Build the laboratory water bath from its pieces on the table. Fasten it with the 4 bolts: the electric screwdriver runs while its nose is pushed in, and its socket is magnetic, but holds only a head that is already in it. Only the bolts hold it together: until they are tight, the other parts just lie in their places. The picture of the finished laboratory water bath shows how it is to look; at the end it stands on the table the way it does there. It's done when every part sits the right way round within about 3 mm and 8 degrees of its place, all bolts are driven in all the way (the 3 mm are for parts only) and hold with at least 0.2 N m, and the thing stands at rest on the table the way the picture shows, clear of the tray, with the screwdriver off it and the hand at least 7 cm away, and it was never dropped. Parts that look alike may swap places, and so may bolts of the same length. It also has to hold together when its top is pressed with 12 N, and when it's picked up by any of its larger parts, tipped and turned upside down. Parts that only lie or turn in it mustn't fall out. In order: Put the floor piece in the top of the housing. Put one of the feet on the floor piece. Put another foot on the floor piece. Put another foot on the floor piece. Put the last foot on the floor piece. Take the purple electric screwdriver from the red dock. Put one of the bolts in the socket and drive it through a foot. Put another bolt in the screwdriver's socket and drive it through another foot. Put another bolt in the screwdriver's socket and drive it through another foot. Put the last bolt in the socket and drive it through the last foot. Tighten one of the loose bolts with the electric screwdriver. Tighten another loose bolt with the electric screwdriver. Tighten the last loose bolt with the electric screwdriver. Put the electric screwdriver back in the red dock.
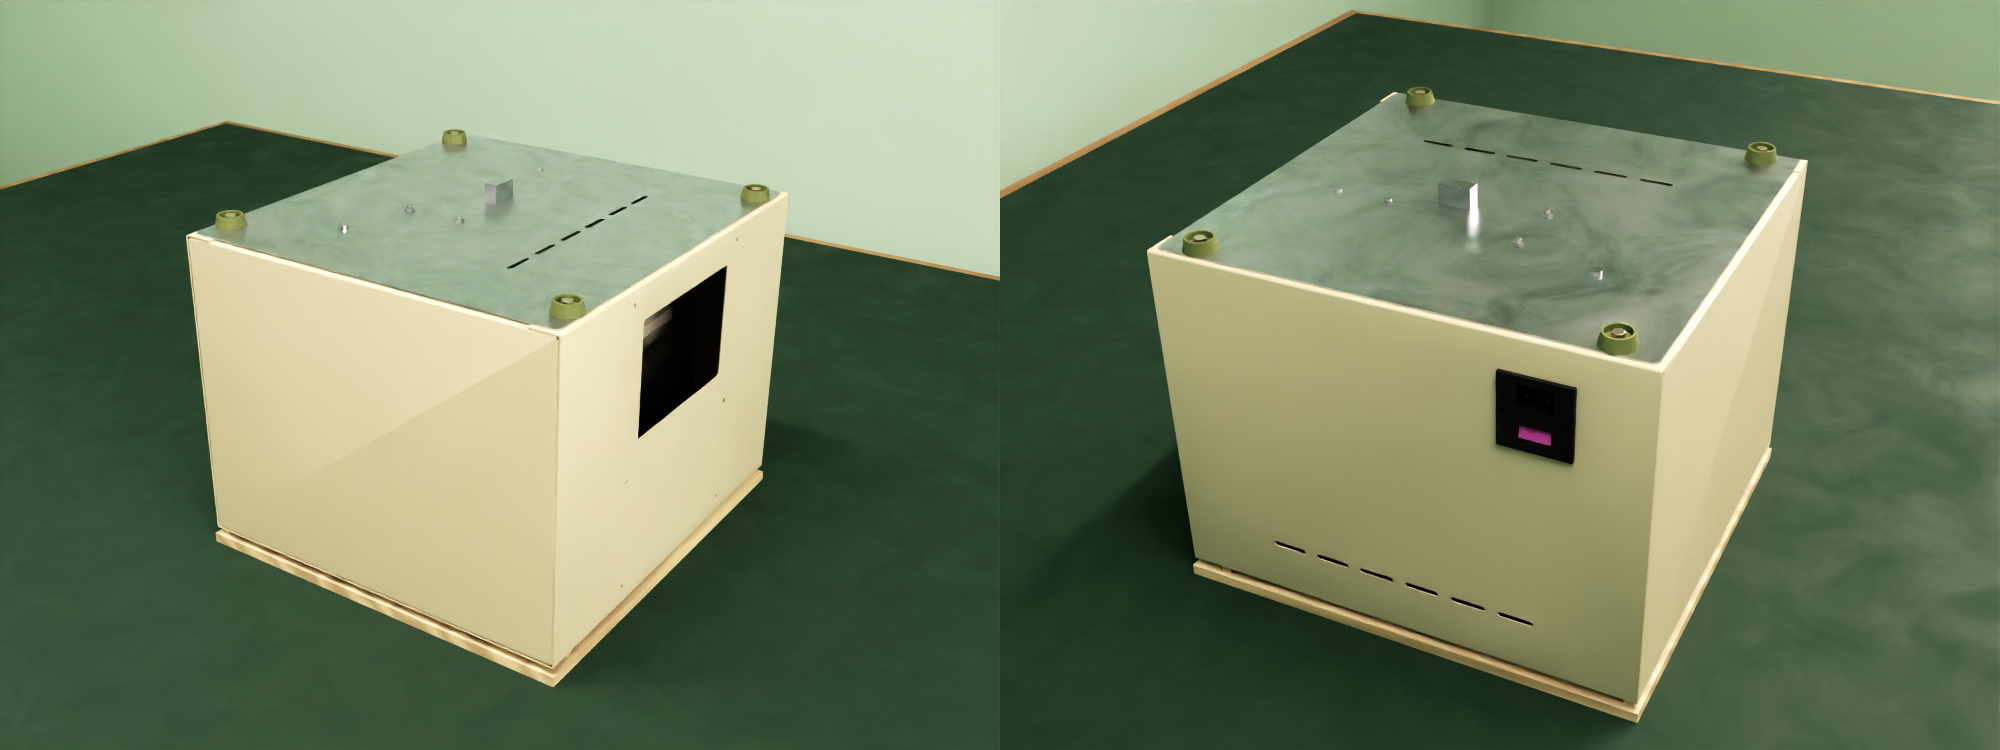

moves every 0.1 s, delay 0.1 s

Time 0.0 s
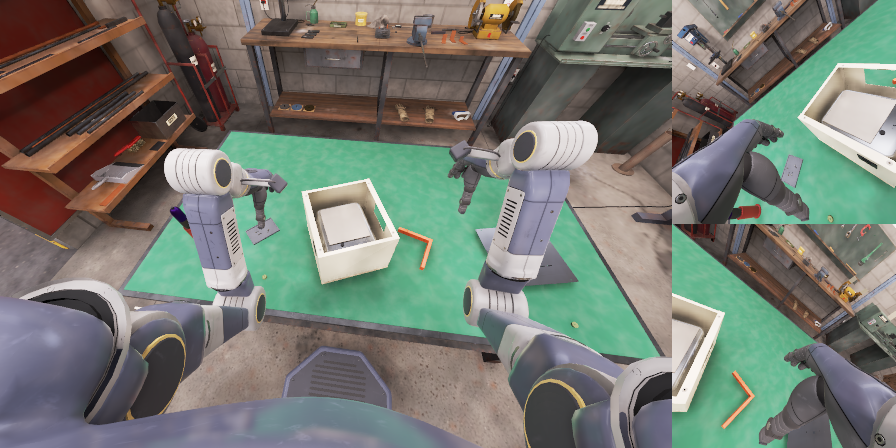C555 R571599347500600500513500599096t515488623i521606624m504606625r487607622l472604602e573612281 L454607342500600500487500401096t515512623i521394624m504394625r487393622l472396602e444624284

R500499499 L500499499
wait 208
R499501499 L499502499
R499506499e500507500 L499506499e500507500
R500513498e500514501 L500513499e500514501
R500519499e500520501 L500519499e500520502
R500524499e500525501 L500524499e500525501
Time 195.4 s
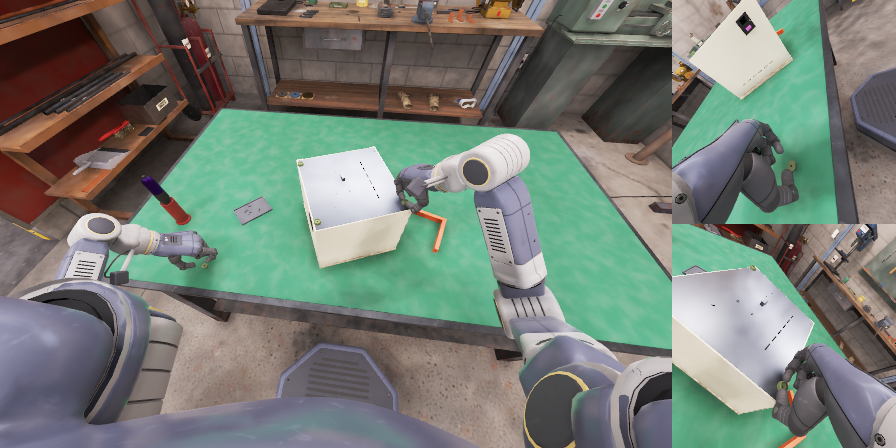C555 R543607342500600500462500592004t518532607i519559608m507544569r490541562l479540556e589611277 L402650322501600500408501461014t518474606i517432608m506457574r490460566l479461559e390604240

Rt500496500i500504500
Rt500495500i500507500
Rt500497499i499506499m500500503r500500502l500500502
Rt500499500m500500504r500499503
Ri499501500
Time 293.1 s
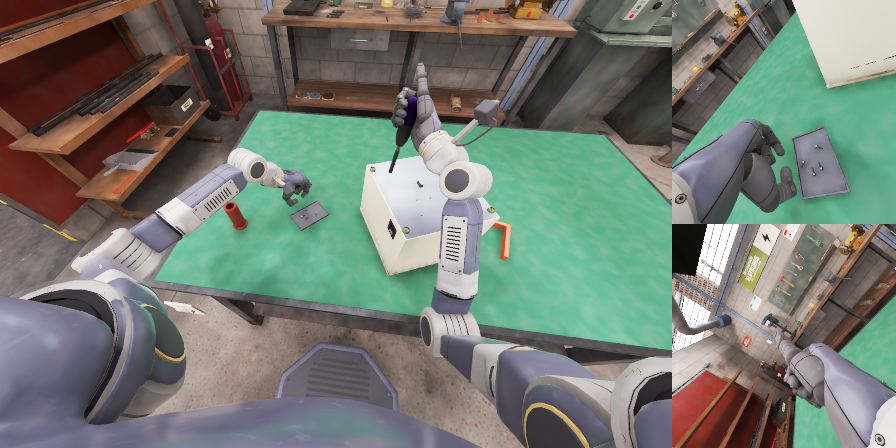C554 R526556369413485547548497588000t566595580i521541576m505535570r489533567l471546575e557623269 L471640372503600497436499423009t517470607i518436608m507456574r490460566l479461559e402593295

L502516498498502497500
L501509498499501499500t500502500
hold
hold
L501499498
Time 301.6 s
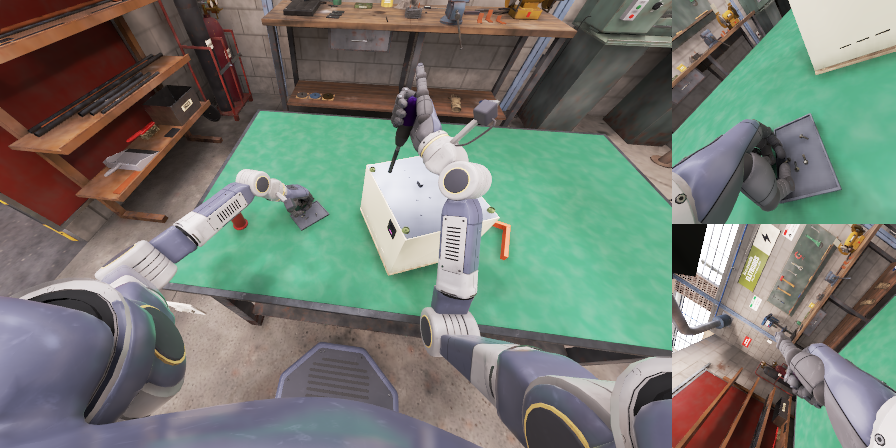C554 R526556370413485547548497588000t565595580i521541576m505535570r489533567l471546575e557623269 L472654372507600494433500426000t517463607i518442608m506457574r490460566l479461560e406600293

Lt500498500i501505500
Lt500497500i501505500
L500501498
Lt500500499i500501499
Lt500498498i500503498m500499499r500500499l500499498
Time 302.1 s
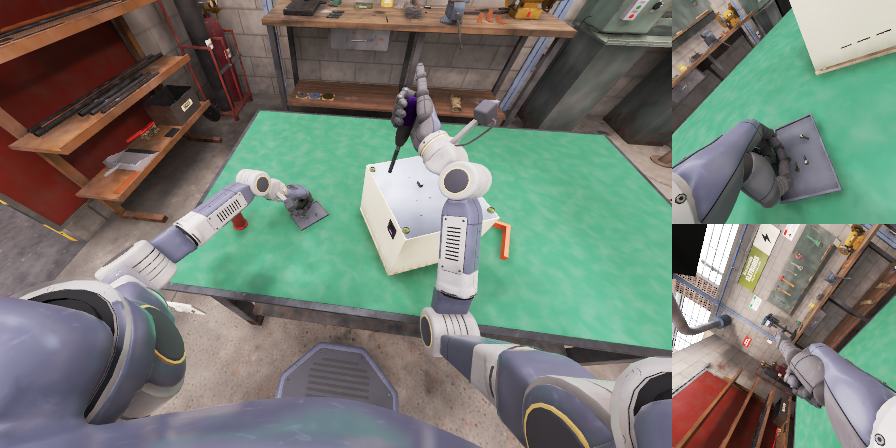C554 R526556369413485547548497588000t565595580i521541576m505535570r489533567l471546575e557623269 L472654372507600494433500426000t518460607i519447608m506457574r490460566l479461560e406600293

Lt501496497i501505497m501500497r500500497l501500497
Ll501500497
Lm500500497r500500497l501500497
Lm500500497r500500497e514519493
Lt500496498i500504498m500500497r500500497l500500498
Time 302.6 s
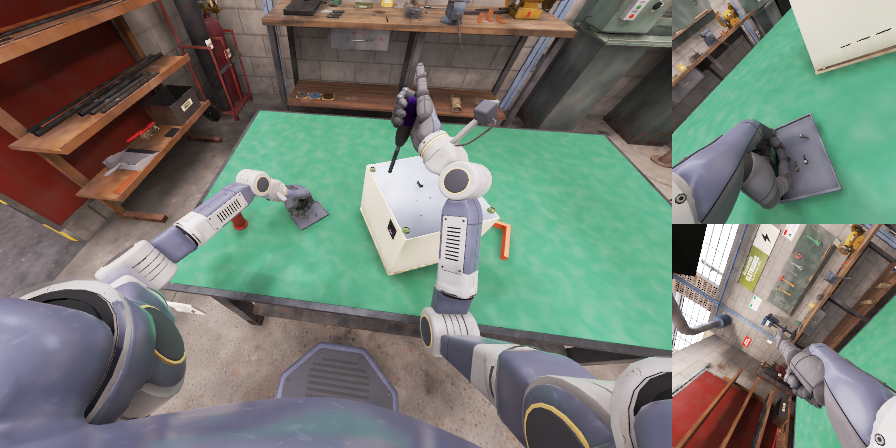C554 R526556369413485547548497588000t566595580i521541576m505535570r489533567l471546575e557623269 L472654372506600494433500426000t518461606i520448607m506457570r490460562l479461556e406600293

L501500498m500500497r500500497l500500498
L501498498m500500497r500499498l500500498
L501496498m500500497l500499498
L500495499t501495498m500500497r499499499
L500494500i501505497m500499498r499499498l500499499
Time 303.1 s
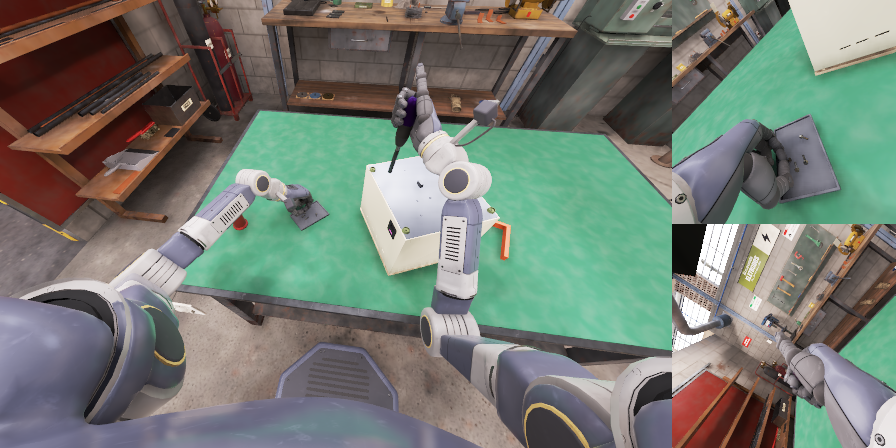C554 R526556369413485547548497588000t565595580i521541576m505535570r489533567l471546575e557624269 L472654371506600494433500426000t518460606i519448608m507457566r491459559l479460553e409605291

L500492499m500499498l500499499
L501494499r500499498l500499499
Lm500499499r500499499l500499499
Lr500499499l500499499
Lr500498499
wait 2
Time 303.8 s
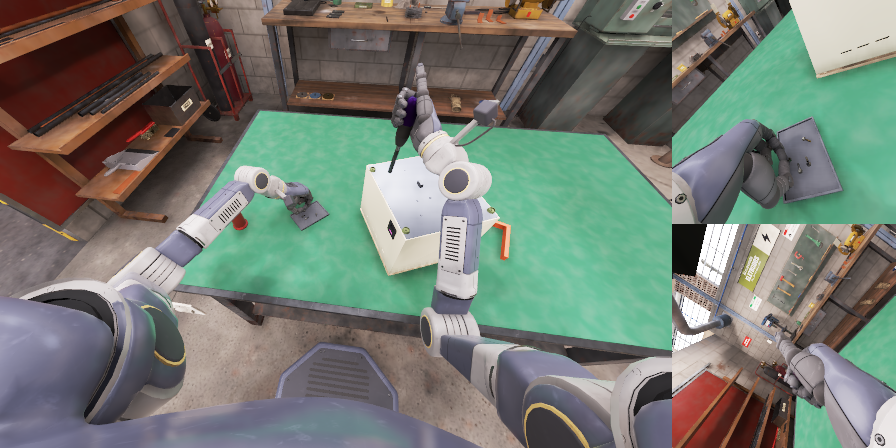C554 R526556369413485547548497588000t565595580i521541576m505535570r489533567l471546575e557623269 L472652372506600494433500426000t518460606i519448608m506455563r490457556l478458551e408604291

L500498499t500497499i500504498
L500496499i500503498
L500496499t500498499m500500501r500501501l501501501
Lm500501502r500501502l501501502
Lt500499499i500502498m500501503r500501503
L501499498m500501503r500501503l500501502
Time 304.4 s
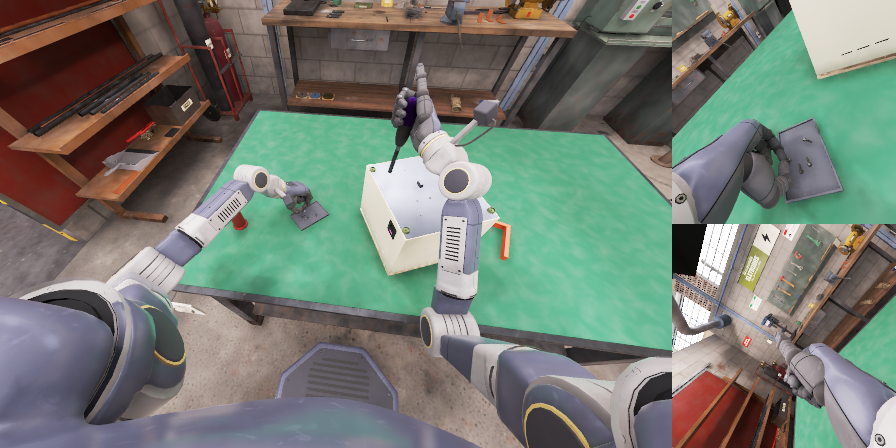C554 R526556369413485547548497588000t566595580i521541576m505535570r489533567l471546575e557624269 L472651372506600494433500426000t518460606i519448608m507455564r490457557l479459552e408603291

Lt500499500i500502499m500500503l500501502
Lr500501502
L500499499m500500502l500500502
Lm500500502
Lr500500501
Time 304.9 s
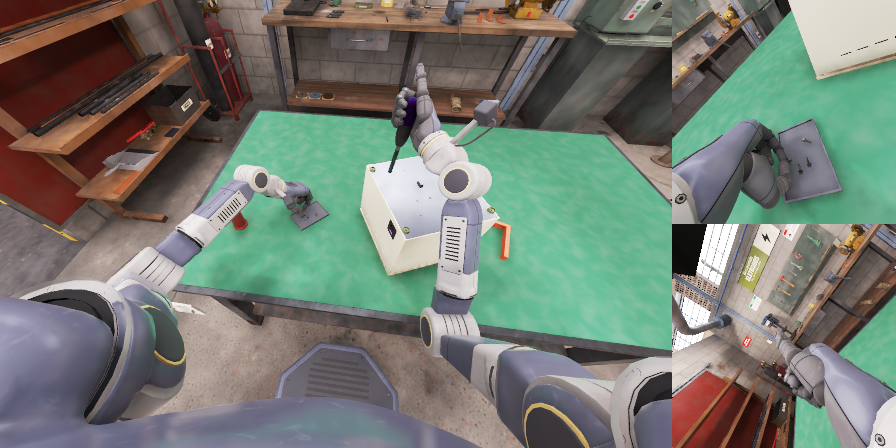C554 R526556369413485547548497588000t565595580i521541576m505535570r489533567l471546575e557624269 L472651372506600494433500426000t518460606i519448608m507456568r490459561l478460555e408604291

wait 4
Lm500500501
hold
Lr500500501
hold
R497499497 L500499499500500499500
R491500495 L500497499499499498500
R484500493 L500489499498497496500
R478500492 L499472500496494492500
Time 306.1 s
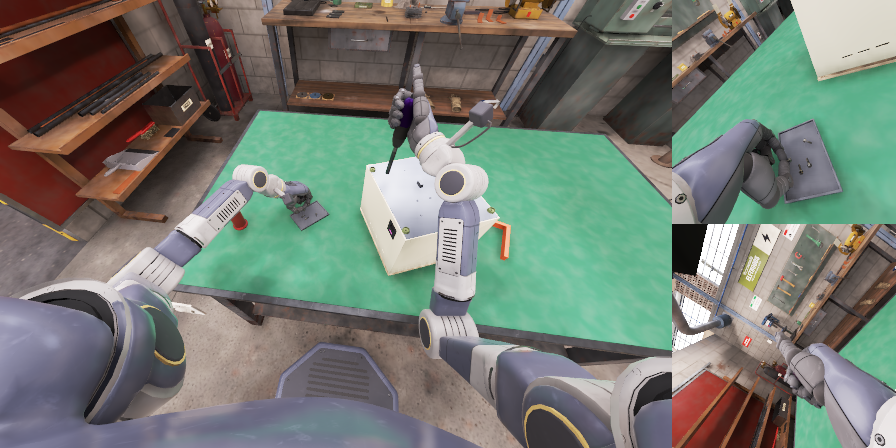C554 R523556368413485547548497587000t565595580i521541576m505535570r489533567l471546575e556624268 L472650372509599493434501425000t518460606i519448608m507456570r490459562l478460556e408604291

R477499492 L498460500494492489500
R482498494 L498457500493491487500e493490504
R489498497 L498457500492491486500
L498458499492491486500
L498459498493491486500
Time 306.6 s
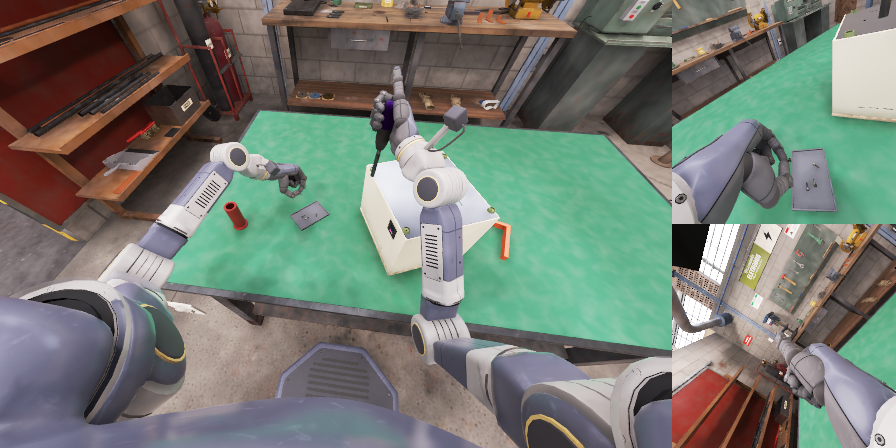C554 R514556366413485547548497588000t565595580i521541576m505535569r489533567l471546575e552624267 L472628372533593484447504415000t518460606i519448608m507456570r490459562l478460556e405600292

R501499498 L498459499493491486500e495494501
L499460499492490485500
L501463499493490485500
L503466497493491485500
L507470495494491485500e499502497
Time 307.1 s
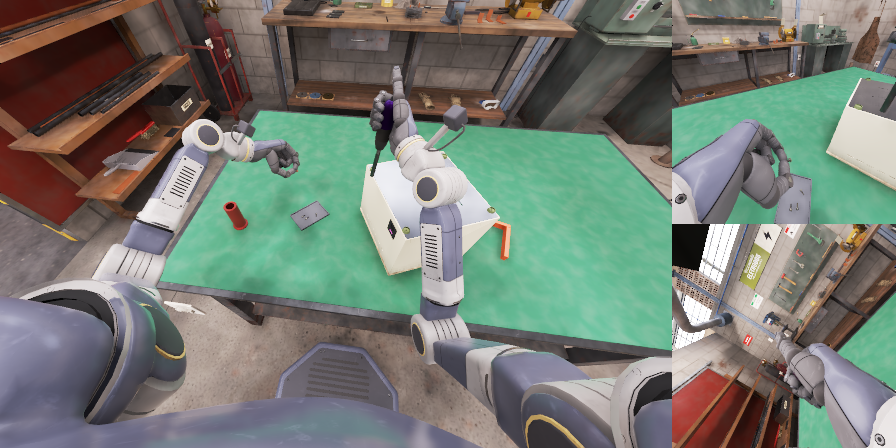C554 R514556366413485547548497588000t565595580i521541576m505535569r489533567l471546575e552624267 L472607372560578481464504407000t518460606i519448608m507456570r490459562l478460556e403598291

L513475494495491485500
L519480492496491485500
L524484491496490484500
L527489490497490484500
L531493489498491484500
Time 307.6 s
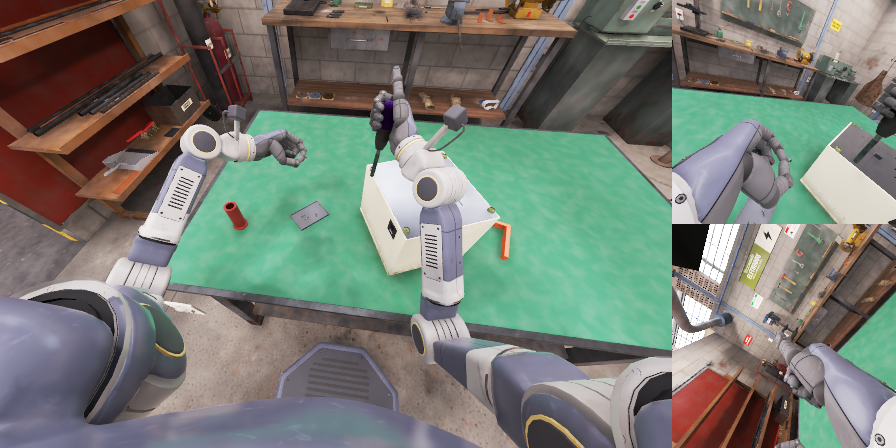C554 R514556366413485547548497588000t565595580i521541576m505535569r489533567l471546575e552624267 L482594368582555487483503402000t518460606i519448608m507456570r490459562l478460556e405604287

L535498487499491484500e519525484
L538501486499490484500
L538502486499490484500
L537504486500491484500
L535507487500491484500
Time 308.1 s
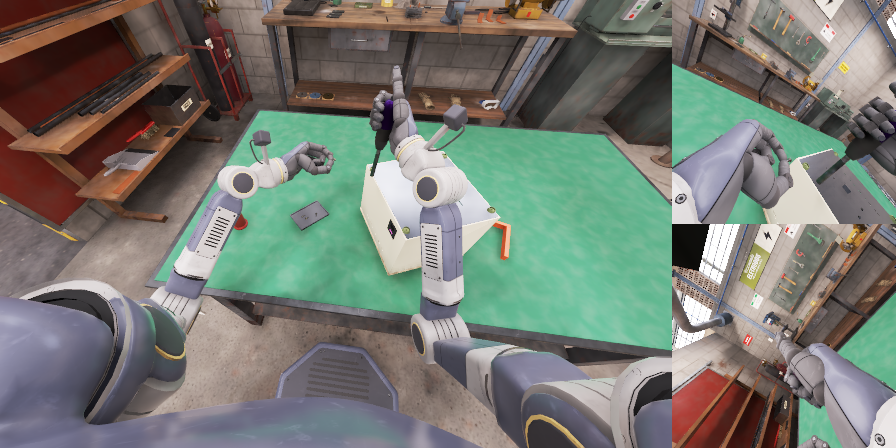C554 R514556366413485547548497588000t565595580i521541576m505535569r489533567l471546575e552624267 L502593362596528502502502400000t518460606i519448608m507456570r490459562l478460556e416618277

L531510489500490484500
L525515490501490484500
L519520492501491486500
L513523496501493488500e514506478
L510522500502494491500
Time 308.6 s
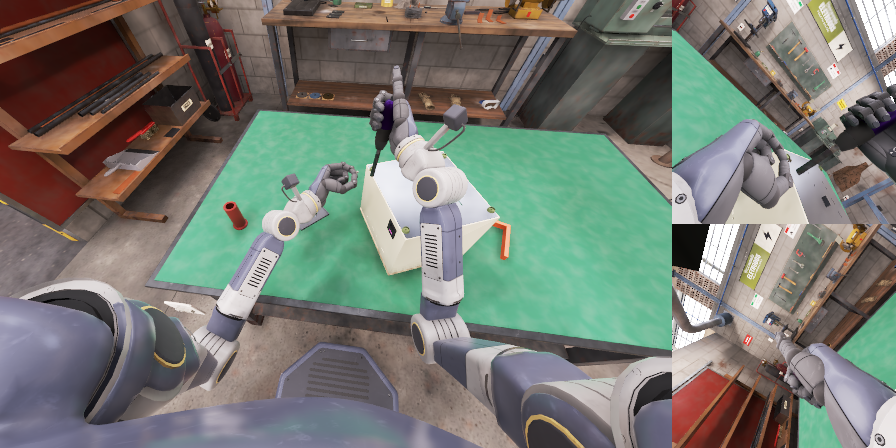C554 R514556366413485547548497588000t565595580i521541576m505535569r489533567l471546575e552624268 L516600358598500519519500402000t518460606i519448608m507456570r490459562l478460556e435630260

L511516504501495494500
L515510503501497496500
L516504502501499497500
L512501502
hold
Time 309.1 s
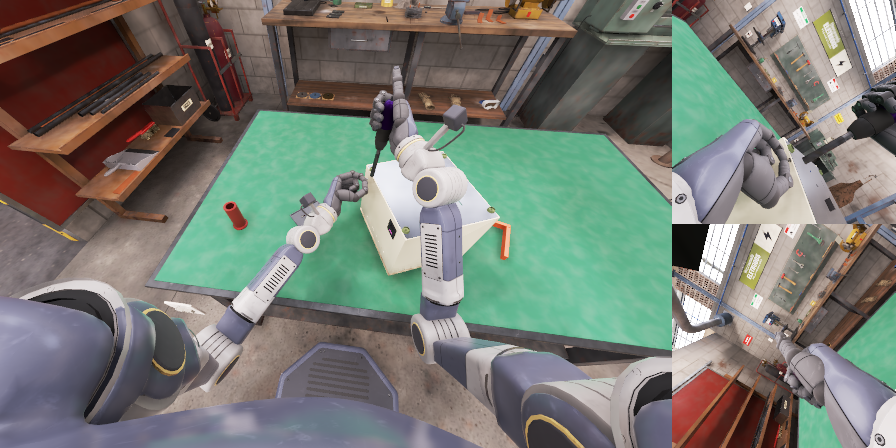C554 R514556366413485547548497588000t565595580i521541576m505535569r489533567l471546575e552624267 L523606360596490525525499403000t518460606i519448608m507456570r490459562l478460556e437630260

hold
hold
L500499498
hold
hold
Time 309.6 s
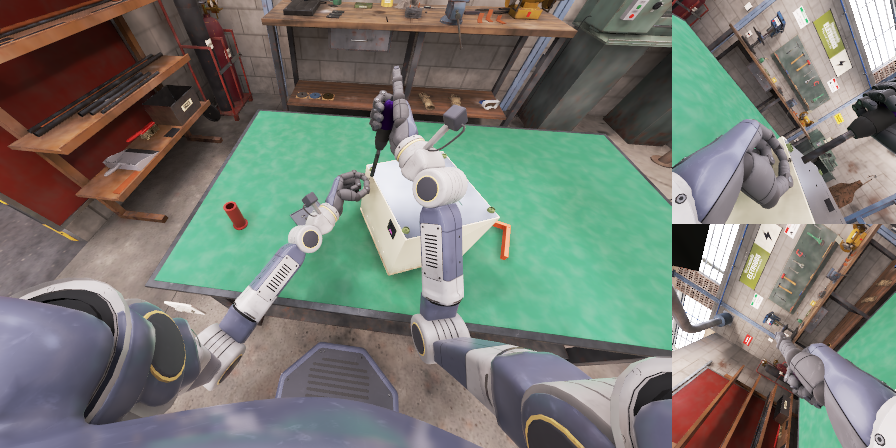C554 R514556366413485547548497588000t565595580i521541576m505535569r489533567l471546575e552624267 L524606361596490525525499403000t518460606i519448608m507456570r490459562l478460556e438630260

hold
hold
hold
hold
hold
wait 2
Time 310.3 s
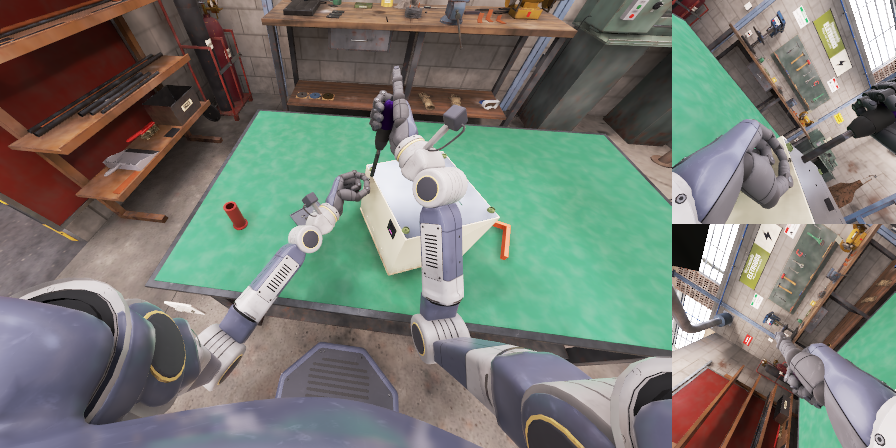C554 R514556366413485547548497588000t565595580i521541576m505535569r489533567l471546575e552624267 L524606361596490525525499403000t518460606i519448608m507456570r490459562l478460556e438630260

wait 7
Lt500498499i501503498
L502499500i501504498m500500499r500500498l501500499
L504498501t500497499m500500497
L504498500r500500497l500500498
L504499500m500500497r500499498
L503500500
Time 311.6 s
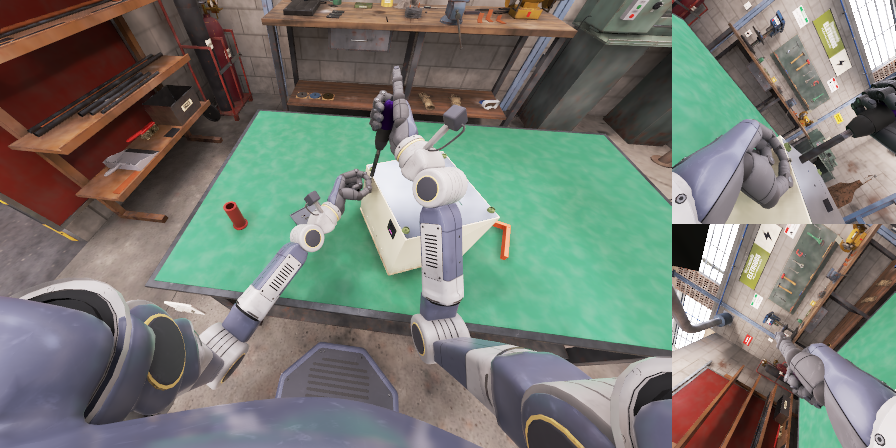C554 R514556366413485547548497588000t565595580i521541576m505535569r489533567l471546575e552624267 L525606361596490525525500403000t518460606i519448608m507456567r490459560l479460555e440630261

L502499500r499499499l500499499
L501499501500499500500
L502499500
L502499499
L502499499
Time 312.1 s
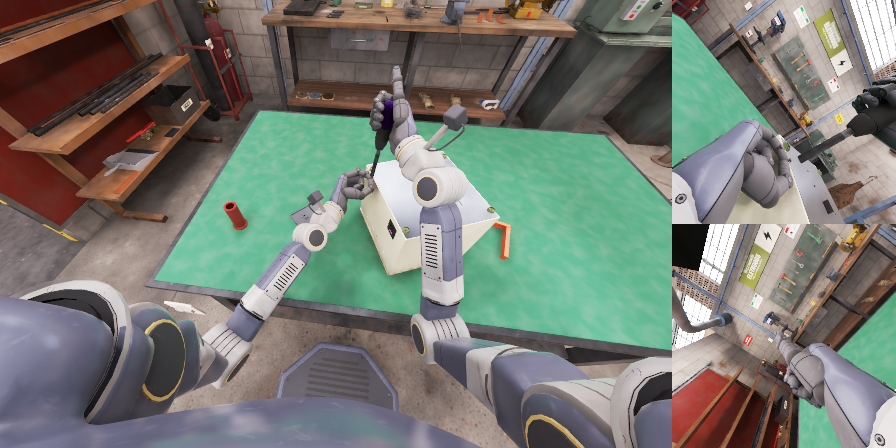C554 R514556366413485547548497588000t565595580i521541576m505535569r489533567l471546575e552624267 L526606362596490525525499403000t518460606i519448608m507456566r490458559l478459553e442630261

L502499499
L503500499
L504500500
L505500500
L501500499
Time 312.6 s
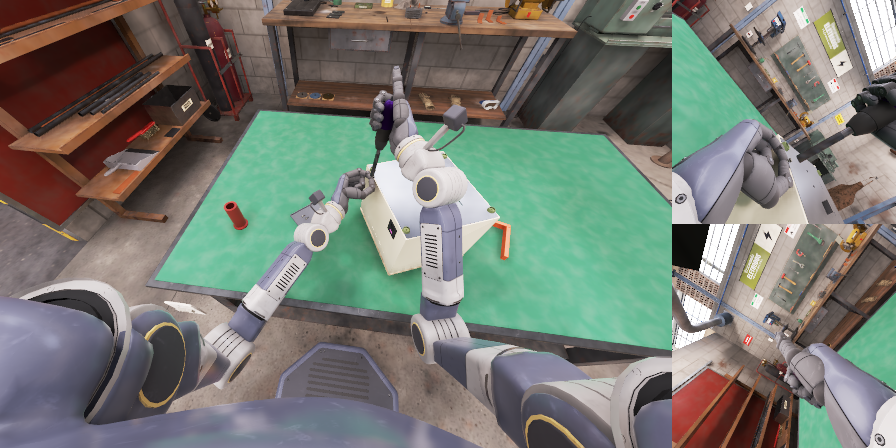C554 R514556366413485547548497588000t565595580i521541576m505535569r489533567l471546575e552624268 L527606362596490526526499403000t517460606i520448608m507456566r490458559l478459553e443631261

hold
hold
L501499498
hold
hold
